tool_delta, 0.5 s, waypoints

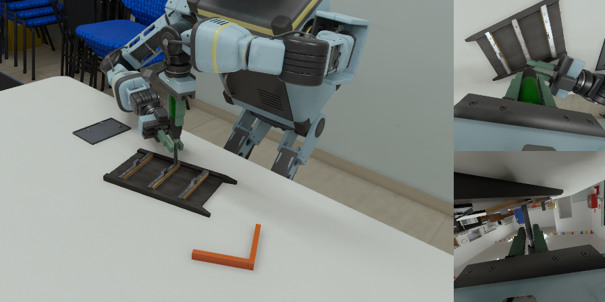R -88 627 1093, 52 21 -83, 85 0 53, 17. L -88 540 1089, 0 100 1, -53 0 85, 31. Base. Camera 1461, 4 50 87, 100 -8 0

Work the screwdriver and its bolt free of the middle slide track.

R500500500 L500500500500501500469 B500500500
